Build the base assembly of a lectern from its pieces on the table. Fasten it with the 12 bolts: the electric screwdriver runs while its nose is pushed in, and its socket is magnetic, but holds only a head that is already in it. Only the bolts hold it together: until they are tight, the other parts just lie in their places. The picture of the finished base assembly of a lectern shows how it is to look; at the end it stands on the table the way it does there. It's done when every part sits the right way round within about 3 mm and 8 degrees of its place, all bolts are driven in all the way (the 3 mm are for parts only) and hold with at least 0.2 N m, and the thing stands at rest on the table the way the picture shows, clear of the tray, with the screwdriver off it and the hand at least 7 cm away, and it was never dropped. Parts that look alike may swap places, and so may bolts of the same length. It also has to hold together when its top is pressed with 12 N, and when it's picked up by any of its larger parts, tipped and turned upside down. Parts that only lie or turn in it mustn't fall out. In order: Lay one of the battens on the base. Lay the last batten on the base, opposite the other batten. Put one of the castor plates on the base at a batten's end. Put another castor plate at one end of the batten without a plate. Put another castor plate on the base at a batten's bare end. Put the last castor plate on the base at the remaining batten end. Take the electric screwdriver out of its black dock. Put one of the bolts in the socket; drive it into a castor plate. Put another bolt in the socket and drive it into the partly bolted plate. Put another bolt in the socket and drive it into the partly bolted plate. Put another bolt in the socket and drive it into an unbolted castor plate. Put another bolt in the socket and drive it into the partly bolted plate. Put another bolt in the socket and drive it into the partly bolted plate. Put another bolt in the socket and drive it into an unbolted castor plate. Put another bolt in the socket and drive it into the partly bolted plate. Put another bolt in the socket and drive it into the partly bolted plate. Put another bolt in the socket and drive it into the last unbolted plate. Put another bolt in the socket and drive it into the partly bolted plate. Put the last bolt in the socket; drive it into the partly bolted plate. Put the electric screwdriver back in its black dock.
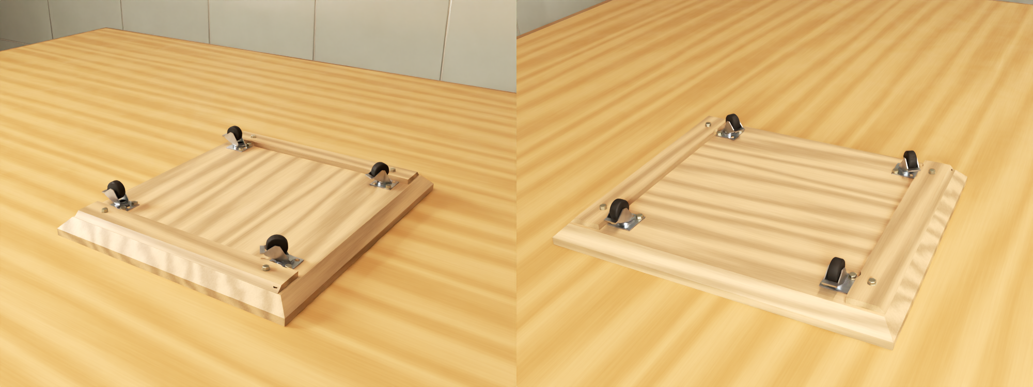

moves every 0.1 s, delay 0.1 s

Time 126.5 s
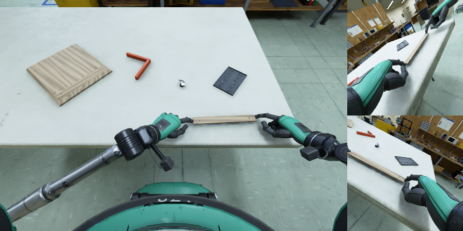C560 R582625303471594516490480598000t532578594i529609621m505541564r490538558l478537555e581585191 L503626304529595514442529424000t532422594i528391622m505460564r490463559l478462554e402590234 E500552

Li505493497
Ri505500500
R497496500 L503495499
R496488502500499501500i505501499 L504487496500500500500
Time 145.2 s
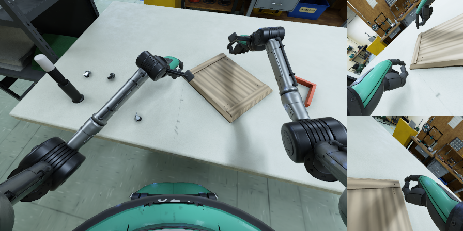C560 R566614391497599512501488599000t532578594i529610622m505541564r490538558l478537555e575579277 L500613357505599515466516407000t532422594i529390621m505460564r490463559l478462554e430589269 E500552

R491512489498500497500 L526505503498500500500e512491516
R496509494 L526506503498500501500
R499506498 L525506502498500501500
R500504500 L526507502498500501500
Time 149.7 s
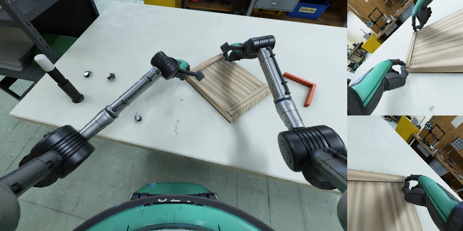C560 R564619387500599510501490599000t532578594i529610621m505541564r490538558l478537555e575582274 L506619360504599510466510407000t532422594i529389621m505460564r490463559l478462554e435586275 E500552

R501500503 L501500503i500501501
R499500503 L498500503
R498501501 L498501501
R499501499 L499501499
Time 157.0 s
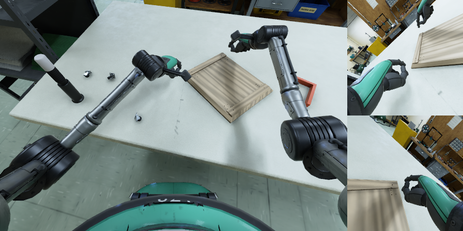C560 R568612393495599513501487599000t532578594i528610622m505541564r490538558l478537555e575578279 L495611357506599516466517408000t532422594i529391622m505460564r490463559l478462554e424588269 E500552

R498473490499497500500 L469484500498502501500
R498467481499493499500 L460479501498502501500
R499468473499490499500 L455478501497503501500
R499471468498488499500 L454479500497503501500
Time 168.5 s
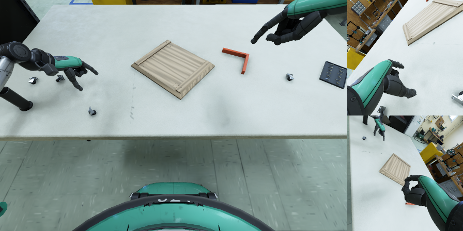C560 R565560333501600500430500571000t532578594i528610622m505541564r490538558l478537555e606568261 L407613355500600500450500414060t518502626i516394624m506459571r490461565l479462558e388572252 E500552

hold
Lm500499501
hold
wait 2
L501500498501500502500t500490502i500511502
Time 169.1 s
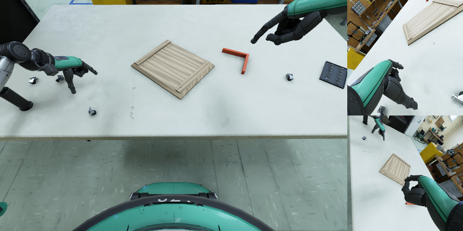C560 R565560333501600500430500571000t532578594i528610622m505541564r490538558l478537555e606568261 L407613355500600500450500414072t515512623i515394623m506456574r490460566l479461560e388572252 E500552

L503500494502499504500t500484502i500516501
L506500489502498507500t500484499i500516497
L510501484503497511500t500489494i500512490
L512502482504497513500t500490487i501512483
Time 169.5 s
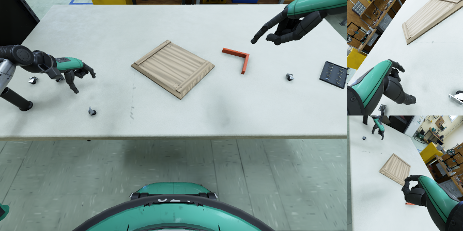C560 R565560333501600500430500571000t532578594i528610622m505541564r490538558l478537555e606568261 L409613352492600502452498413046t515496624i515412623m506456574r490460566l479461560e386572247 E500552

L513502481505497513500t500490485i501511487
L512502481505497514500t501490488i502510493
L512503481504497514500t501488493i501508498
L511503482504497514500t500494497i500504498m500500499l500500499
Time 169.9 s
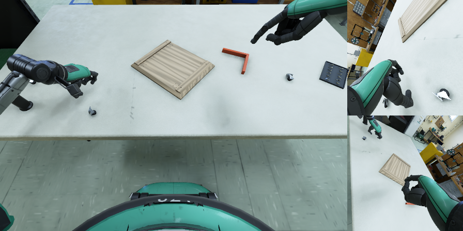C560 R565560333501600500430500571000t532578594i528610622m505541564r490538558l478537555e606568261 L413614344471595509456495410026t516483608i517426608m506456574r490460566l479461560e384571240 E500552

L511502481504497514500t501485495i502513494m500500497r500499498l500500497
L512502481504497513500t502479492i504519490r500500497l501500497
L512503482504497513500t503477491i504519490m500500497
L511503482504497514500t500507503i498491505m500500502r500500502l500500502
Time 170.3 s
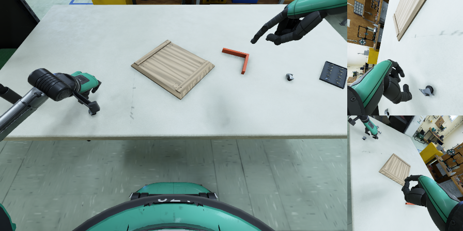C560 R565560333501600500430500571000t532578594i528610622m505541564r490538558l478537555e606568261 L417615336453587513462493408000t517464601i520444600m506456571r490460564l479461557e385574237 E500552

L510503481504497514500i497486507m500500503r500500502l500500502
L510503481505497514500t499515506i497486507r500500502
L510504482505497514500i498495502r500500501l500500501
L507505485504497513500
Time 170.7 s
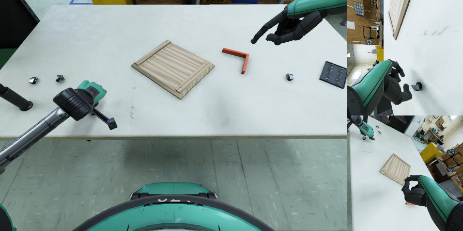C560 R565560333501600500430500571000t532578594i528610622m505541564r490538558l478537555e606568261 L421616328435575516467492406015t517474606i518432607m506457574r490460565l479461559e388578234 E500552

L500508490503497510500
L493511495501498506500
L489512500
L489510502
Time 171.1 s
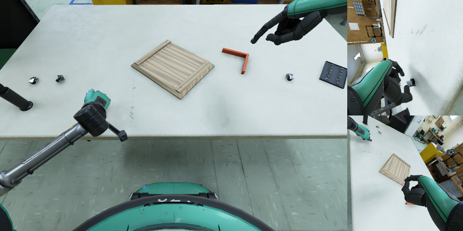C560 R565560333501600500430500571000t532578594i528610622m505541564r490538558l478537555e606568261 L420619324426565516472492404016t517475606i517431607m506456574r490460566l479461559e389580233 E500552

L491507502
L494504501
hold
hold
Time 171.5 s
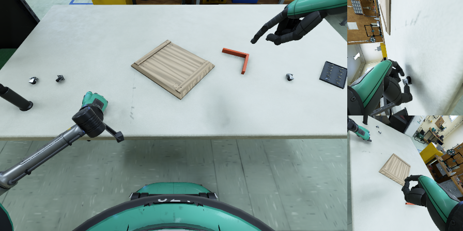C560 R565560333501600500430500571000t532578594i528610622m505541564r490538558l478537555e606568261 L417622325426565516472492404016t517475606i517431607m506456574r490460566l479461559e388579232 E500552

L500500500
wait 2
L500500500
L499501500
L498502501
L497502501
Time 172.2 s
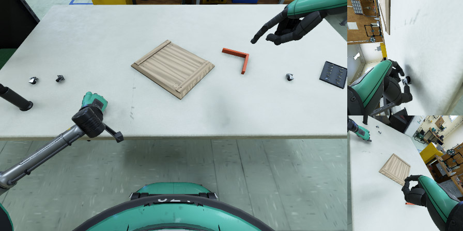C560 R565560333501600500430500571000t532578594i528610622m505541564r490538558l478537555e606568261 L416623325426565516472492404016t517475606i517431607m506456574r490460566l479461559e388578232 E500552

L497502500
L498501500
hold
hold
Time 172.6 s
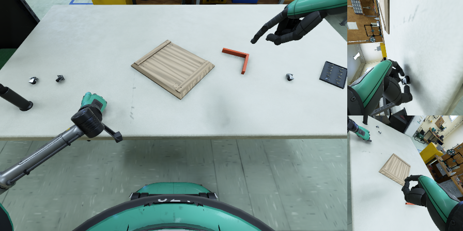C560 R565560333501600500430500571000t532578594i528610622m505541564r490538558l478537555e606568261 L416623325426565516472492404016t517475606i517431607m506456574r490460566l479461559e388578232 E500552

Lt500498500i500502500
Lt500495500i500505500
hold
Li500505500
Li500505500
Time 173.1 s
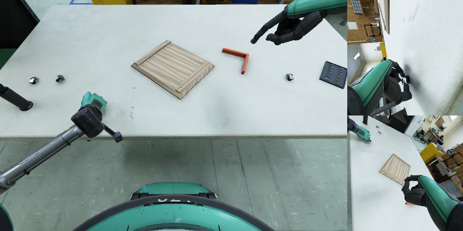C560 R565560333501600500430500571000t532578594i528610622m505541564r490538558l478537555e606568261 L416623325426565516472492404009t517471607i518436608m506456574r490460566l479461559e388578232 E500552

Lt500499500
Lt500498500
Lt500497500i500501500
Lt500499499i500502499
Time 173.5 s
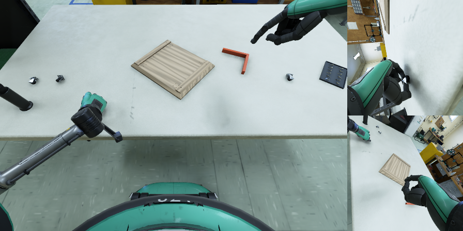C560 R565560333501600500430500571000t532578594i528610622m505541564r490538558l478537555e606568261 L416623325426565516472492404005t517468607i518439608m506456574r490460566l479461559e388578232 E500552

Lt501497498i501505498m500500497r500500497l500500498
Lt501496498i501506498l501500497
Lm500500497r500500497
Lt501495498i501505499m500500497r500500497l501499497
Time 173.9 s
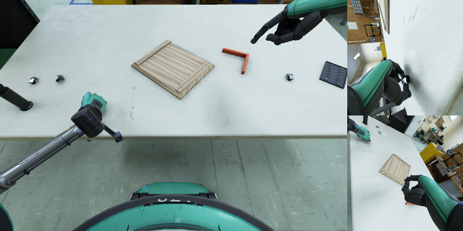C560 R565560333501600500430500571000t532578594i528610622m505541564r490538558l478537555e606568261 L416623325426565516472492404004t517468606i518441607m506456571r490460563l479461557e388578232 E500552

Lt501494497m500500497
Li501505498m500500497r500500497l500500498
Lm500500497r500499497l500500498
Lm500500497l500500498
Lm500500497r500499497l500499498
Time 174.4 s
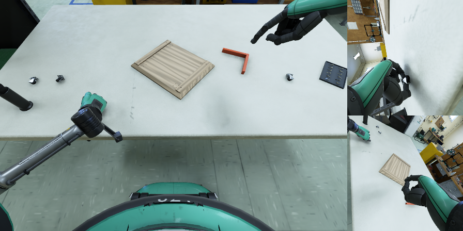C560 R565560333501600500430500571000t532578594i528610622m505541564r490538558l478537555e606568261 L416623325426565516472492404004t517468607i519441608m506456567r490459559l479460554e388578232 E500552

Lm500500497l500499498
Lm500499498r500499498
Ll500499499
L500499500500500498500m500499499r500499499
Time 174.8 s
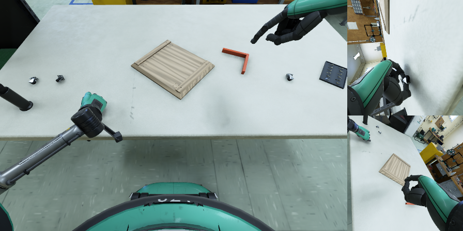C560 R565560333501600500430500571000t532578594i528610622m505541564r490538558l478537555e606568261 L416623325426565516472492404004t517468607i519441608m506456563r490458557l478459551e388578232 E500552

L500497500500500495500r500499499
L499495500498500490500
L499494500497500484500
L499494500496500481500
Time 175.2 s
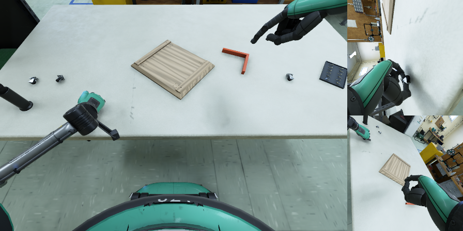C560 R565560333500600500430500571000t532578594i528610622m505541564r490538558l478537555e606568261 L416622325436576514471494405004t518467607i519441608m506455563r490457556l478458551e385574230 E500552

L499496500496500480500e484477496
L499497500496500479500
L499498500496500479500
L499498500496500479500
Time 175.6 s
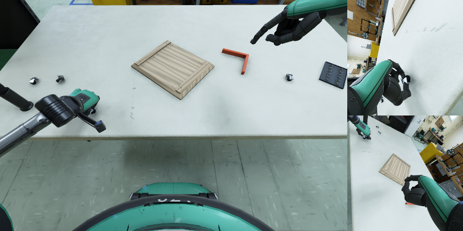C560 R565560333501600500430500571000t532578594i528610622m505541564r490538558l478537555e606568261 L416622325462592509469497405004t518467607i519441608m506455563r490457556l478458551e379565229 E500552

L499498500496500480500
L499499500496500480500
L499500500496500479500
L499500500496500479500
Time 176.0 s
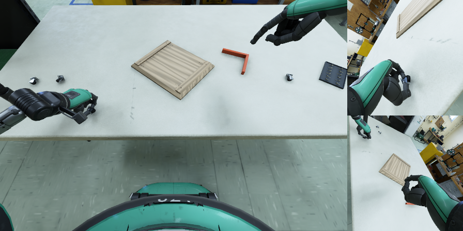C560 R565560333500600500430500571000t532578594i528610622m505541564r490538558l478537555e606568261 L417622325492600503469501405004t518467607i519441608m506455563r490457556l478458551e375557227 E500552

L499500500496500479500
L499500500496500479500e497493499
L499501500496500480500
L499502500495500480500
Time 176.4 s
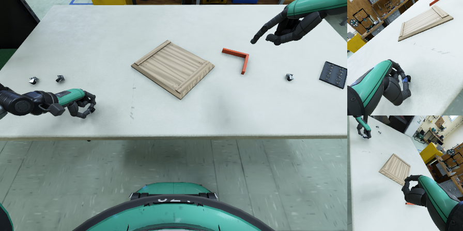C560 R565560333500600500430500571000t532578594i528610622m505541564r490538558l478537555e606568261 L418622324522598497469504405004t518467606i519441608m506455563r490457556l478458551e373553226 E500552

L499502501496500479500
L500504500496500479500
L501505500496500479500
L501505499496500481500
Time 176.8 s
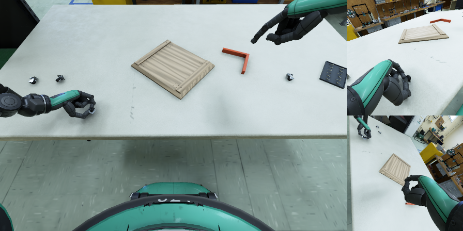C560 R565560333501600500430500571000t532578594i528610622m505541564r490538558l478537555e606568261 L419623325550586492471508404003t518467606i519441608m506455563r490457556l478458551e378564226 E500552

L501504499497500485500
L501503499498500490500
L501502499499500495500
Lt500497498i500503499
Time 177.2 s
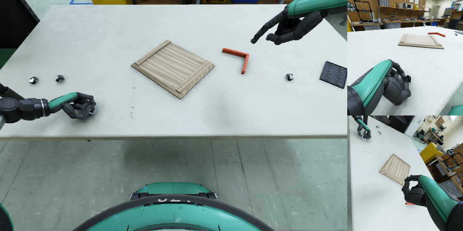C560 R565560333501600500430500571000t532578594i528610622m505541564r490538558l478537555e606568261 L419623324564576490473510404003t518467607i519442607m506455563r490457556l478458551e382570226 E500552

L501501500t500499500i500501500
Lt500501500i500499500
Lt500502500i500498501
Lt500502500i500497501
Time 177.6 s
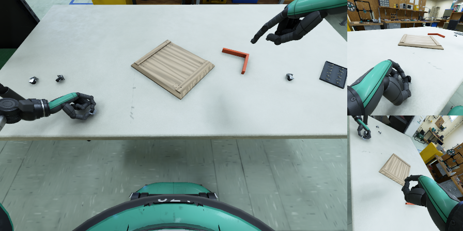C560 R565560333501600500430500571000t532578594i528610622m505541564r490538558l478537555e606568261 L419624324564576490473509404005t518468607i519441607m506455563r490457556l478458551e382570226 E500552

hold
Lt500504501i499496500
Lt499509500i498490500m500501505r500500503l500502504
Lm500501506r500501504l500501503
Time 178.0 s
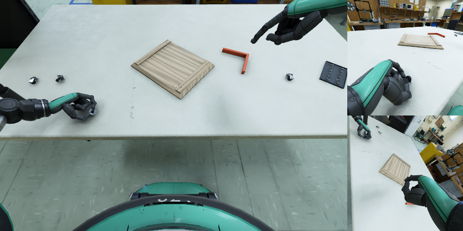C560 R565560333501600500430500571000t532578594i528610622m505541564r490538558l478537555e606568261 L419624324564576489473509404013t517473608i518436607m506456564r490458557l478459552e382570226 E500552

Lt499504499m500500507r500502507l501502506
Lm500500506r500501504
Lm500500505r500500503l500500503
Lr500500502l500500502
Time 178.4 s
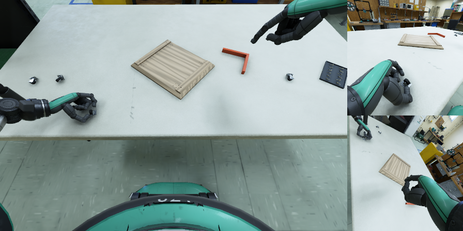C560 R565560333501600500430500571000t532578594i528610622m505541564r490538558l478537555e606568261 L419624324564576489473509404019t516477607i517429607m506456572r490459563l479461557e382570226 E500552

Lm500500502l500500502
Lr500500502
Lr500500502
hold
Lr500501501
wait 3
L499498500
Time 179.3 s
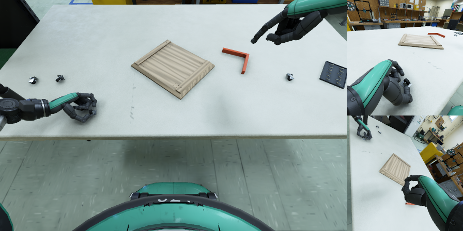C560 R565560333501600500430500571000t532578594i528610622m505541564r490538558l478537555e606568261 L419624324564576489473509404019t516477607i517429607m506456574r490460566l479461559e382570226 E500552

L497495501
L494491501
L491487501500501500500
L496487504503507503500
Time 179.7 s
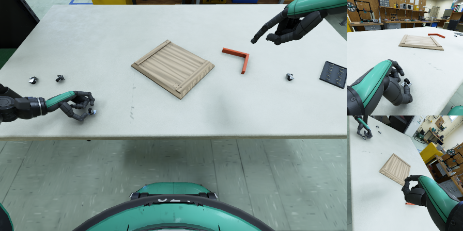C560 R565560333501600500430500571000t532578594i528610622m505541564r490538558l478537555e606568261 L417620325564576489472509404019t516477607i517429607m506456574r490460566l479461559e381569226 E500552

L505489508506515505500t500499500
L513492510508521507500
L515494510509522507500i500501500
L516495510510522507500
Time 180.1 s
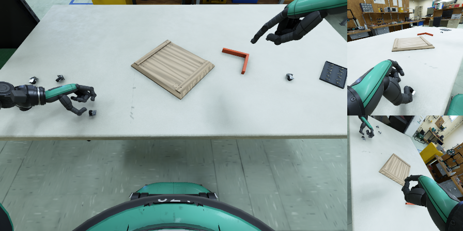C560 R565560333501600500430500571000t532578594i528610622m505541564r490538558l478537555e606568261 L421617328552583482447516417019t516477607i517429607m506456574r490460566l479461559e382570236 E500552

L516495510510522508500
L516496510510522508500
L516496509510522507500
L517496509509522507500
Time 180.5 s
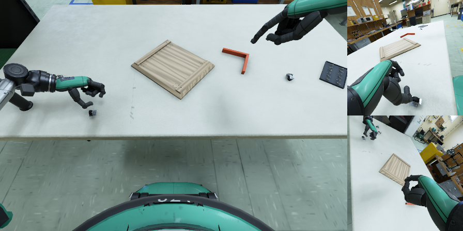C560 R565560333501600500430500571000t532578594i528610622m505541564r490538558l478537555e606568261 L427616333536591481421519442018t516477607i517430607m506456574r490460566l479461559e386572248 E500552

L517496510509522507500
L518496509510522507500
L517496508510522508500
L517496508509521508500
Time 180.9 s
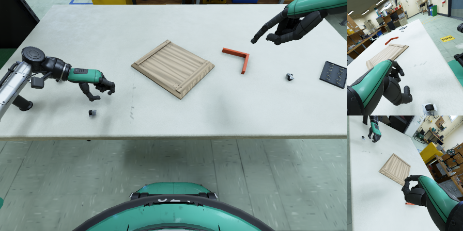C560 R565560333501600500430500571000t532578594i528610622m505541564r490538558l478537555e606568261 L434614337520597485405515474018t516477607i517430607m506456574r490460566l479461559e392572259 E500552

L517497509509521507500
L517497508510522507500
L517496507510522507500
L514497506508519506500
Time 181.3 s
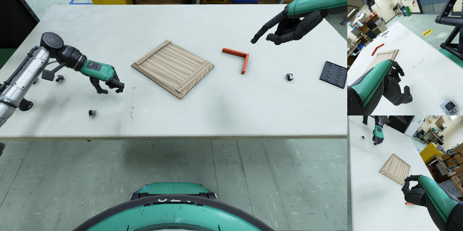C560 R565560333501600500430500571000t532578594i528610622m505541564r490538558l478537555e606568261 L441613341505600495401506508018t516477607i517430607m506456574r490460566l479461559e397571268 E500552

L510497505506514505500
L506498503503508503500
L503499501501503501500
hold
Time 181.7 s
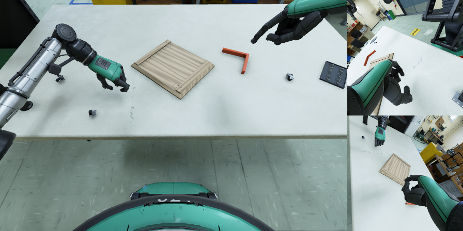C560 R565560333501600500430500571000t532578594i528610622m505541564r490538558l478537555e606568261 L444613342500600500403500522018t516477607i517430607m506456574r490460566l479461559e400570272 E500552

hold
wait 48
L498500499t500498500i500501500
L491500494500497500500t500497499i500503499m500500499r500500499
L483500488500493499500t501492497i501508497m500500497r500500497l500500498
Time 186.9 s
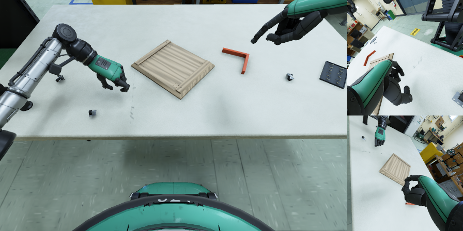C560 R565560333501600500430500571000t532578594i528610622m505541564r490538558l478537555e606568261 L443613342500600500402500522017t516476607i517431607m506456574r490460566l479461559e398570270 E500552

L473500480500489498500t502485494i503514494
L466500473500486498500t502485494i503514494m500500497r500500497l501500497e467493459
L463500471500485498500t501490497i501509497m500500497r500500497
L464501472500486497500t499509505i498491506m500500502r500500502l500500502
